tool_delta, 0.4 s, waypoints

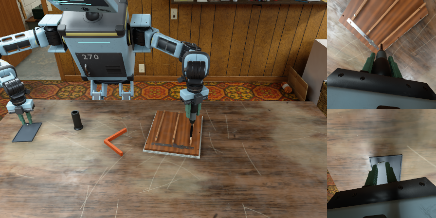R -713 795 1053, 1 100 0, 98 -1 20, 23. L 126 640 901, 0 100 -1, 91 0 41, 36. Base. Camera 1587, 0 56 83, 100 0 0

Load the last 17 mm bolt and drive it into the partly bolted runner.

R500500510500500501500 L501500503500500500464 B500500500
